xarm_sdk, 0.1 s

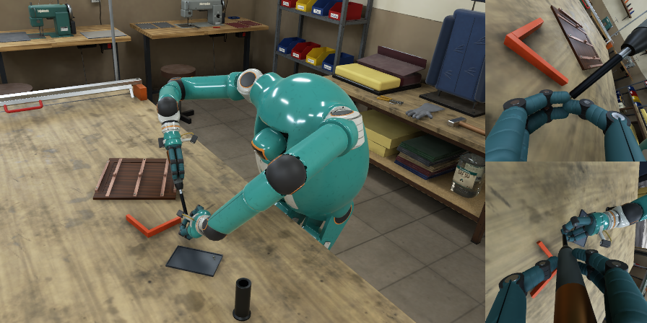R 431 -102 169, 15 60 -79, 25 75 61, 19, tips 0 -19 143, 12 17 145, -12 19 145. L 436 -20 45, -7 -88 -47, -70 -30 65, 0, tips 0 4 129, 12 -3 130, -12 -3 130. Base. Camera 951 1044 890, -49 -73 -47, -84 54 5
right.set_servo_cartesian([431.3, -102.4, 169.1, 142.0, -2.2, 163.3])
right.set_gripper_position(130)
right.move_thumb(0.0, -18.5, 143.3)
right.move_index(11.5, 16.5, 145.3)
right.move_middle(-11.5, 19.1, 145.5)
left.set_servo_cartesian([435.6, -19.7, 44.8, 126.0, -36.2, -27.8])
left.set_gripper_position(0)
left.move_thumb(0.0, 4.4, 128.8)
left.move_index(11.5, -3.5, 130.4)
left.move_middle(-11.5, -3.1, 130.1)
base.move(0.0, 0.0, 0.0)

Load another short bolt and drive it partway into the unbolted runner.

right.set_servo_cartesian([431.0, -103.5, 169.1, 141.0, 5.1, 173.2])
right.set_gripper_position(30)
right.move_thumb(0.0, 7.6, 130.2)
right.move_index(11.5, -5.4, 135.5)
right.move_middle(-11.5, -3.1, 136.0)
left.set_servo_cartesian([435.4, -20.0, 44.8, 126.0, -36.2, -27.8])
left.set_gripper_position(3)
left.move_thumb(0.0, 2.3, 127.6)
left.move_index(11.5, -1.2, 129.1)
left.move_middle(-11.5, -0.8, 128.9)
base.move(0.0, -0.1, 0.0)
